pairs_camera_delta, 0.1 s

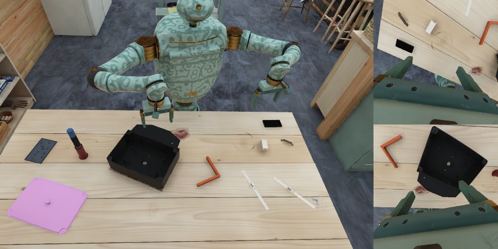R -129 -11 1023, -5 65 76, -96 19 -22, 110. L 387 -116 1142, -5 65 76, -95 19 -23, 110. Base. Camera 1083, 4 -65 -76

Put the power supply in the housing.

R: position x=+0 y=+0 z=+0 | L: position x=+0 y=+1 z=+1 rotation rx=+0.0 ry=-0.3 rz=-0.4 | base forward=+0 left=+0 turn_left=+0.0
